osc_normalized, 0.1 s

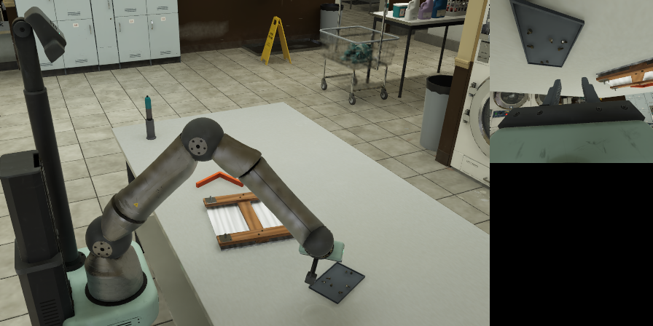R 596 -163 87, 48 53 -70, -74 67 -1, 40. Base. Camera -37 -1059 919, 35 82 -45, 92 -39 0

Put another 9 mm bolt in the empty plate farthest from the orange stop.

[-0.004, -0.067, -0.048, 0.057, -0.054, -0.042, 0.27, 0.000, 0.000, 0.000]
